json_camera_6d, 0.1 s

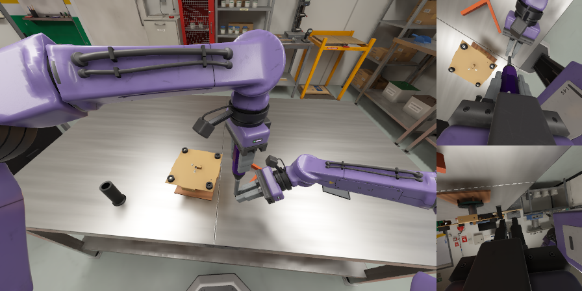R 68 157 503, -88 41 23, 14 70 -70, 14. L 53 36 378, 0 71 71, 30 67 -68, 34. Base. Head -3 45. Camera 584, 0 -71 -71
{"right": {"position": [0.068, 0.157, 0.503], "rotation": [0.449, 0.580, 0.680, 0.145, 0.704, -0.696], "gripper": 0.014}, "left": {"position": [0.053, 0.036, 0.378], "rotation": [0.954, -0.212, 0.211, 0.299, 0.673, -0.677], "gripper": 0.034}, "base": [0.000, 0.000, 0.000], "head": [-0.046, 0.786]}

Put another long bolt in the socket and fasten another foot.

{"right": {"position": [0.070, 0.157, 0.503], "rotation": [0.448, 0.580, 0.680, 0.145, 0.703, -0.696], "gripper": 0.014}, "left": {"position": [0.051, 0.033, 0.375], "rotation": [0.954, -0.213, 0.210, 0.299, 0.673, -0.677], "gripper": 0.024}, "base": [0.000, 0.000, 0.000], "head": [-0.049, 0.786]}
